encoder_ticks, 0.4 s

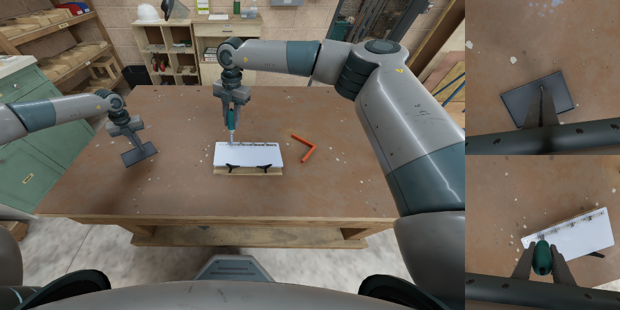R joints 98 11 -97 79 -81 86 -82, 650 16 167, -1 0 -100, -49 -87 0, 32. L joints 89 56 -106 82 -88 73 53, 643 462 15, 0 0 -100, 44 -90 0, 3. Torso joints 629. Base. Camera 132 3 590, 64 1 -77, 2 -100 0
3167,2169,948,2951,1132,3031,1110,32,3065,2680,838,2984,1045,2880,2650,3,629,0,0,2048

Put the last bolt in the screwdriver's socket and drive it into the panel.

3161,2170,945,2955,1126,3024,1113,0,3084,2687,857,3024,1069,2899,2596,0,629,0,0,2048
